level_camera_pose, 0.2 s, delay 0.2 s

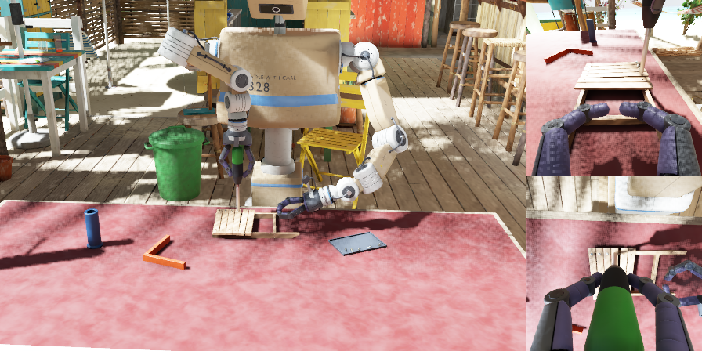R -79 668 1683, -1 100 -1, 100 1 -6, 28, tips 0 -22 145, 0 23 146. L 45 774 1614, -94 34 0, 0 0 100, 12, tips 0 14 130, 0 -14 131. Base. Camera 828, 0 37 93, 100 0 0
R480667671499600499600501494028t500500500i500500500 L511693654406534500500500600012t500500500i500500500 B500500500

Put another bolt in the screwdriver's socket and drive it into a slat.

R478667669505600505600495494014t500526488i500461480 L516687651407537500504510599011
